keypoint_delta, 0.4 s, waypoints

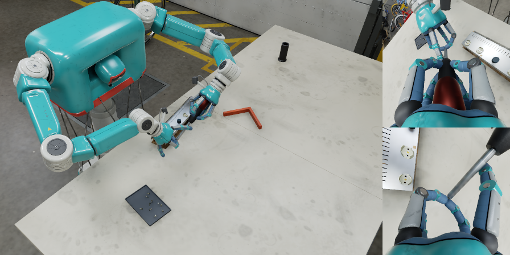R -54 1010 953, 54 79 28, 46 0 -89, 0, tips 0 -6 109, 76 0 122, 0 5 109, -76 0 122. L 19 926 1016, -60 63 -49, -71 -15 68, 22, tips 0 18 120, 18 0 120, 0 -17 119, -18 0 120. Base. Camera 1091, 0 70 71, 100 0 0

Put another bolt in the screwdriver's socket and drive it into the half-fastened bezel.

R500500500t500506496i500500500m500489491r500500499 L496504496510503491489499511t500481488i474504483m501524485r526504483 B500500500
